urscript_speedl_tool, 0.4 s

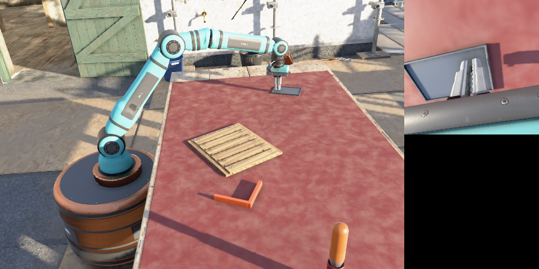R 342 802 1870, 0 100 -1, -92 1 39, 6. Base. Camera 832, -4 49 87, 100 8 0

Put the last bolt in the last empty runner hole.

speedl(in_tool([0.000, 0.000, 0.029, 0.00, 0.00, 0.00]), a=5)
rq_move(254)
set_base([0.000, 0.000, 0.000])
